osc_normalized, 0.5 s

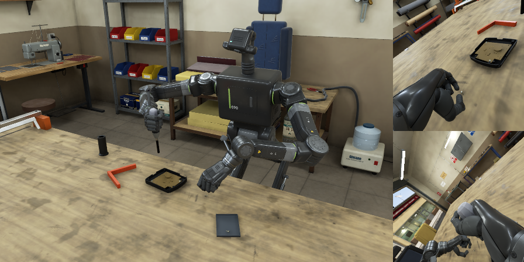R 549 -134 268, 5 100 0, 100 -5 0, 0, tips 36 65 102, 20 37 69, 5 35 69, -9 31 66, -21 29 64. L 579 83 30, -9 -20 -98, -85 52 -3, 3, tips 18 -34 106, 18 -61 108, 7 -43 74, -10 -40 66, -21 -39 59. Base. Camera 1522 623 734, -78 -49 -39, -53 85 -2

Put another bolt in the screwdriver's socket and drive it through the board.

[0.000, 0.000, 0.000, 0.000, 0.000, 0.000, 1.00, 0.000, 0.000, 0.000, 0.000, 0.000, 0.000, 0.000, 0.000, 0.000, 0.000, 0.000, 0.000, 0.000, 0.000, 0.000, -0.014, 0.018, -0.011, -0.122, 0.059, 0.832, 0.93, 0.000, 0.000, 0.000, 0.000, 0.000, 0.000, 0.000, 0.000, 0.000, 0.000, 0.000, 0.000, 0.000, 0.000, 0.000, 0.000, 0.000, 0.000]
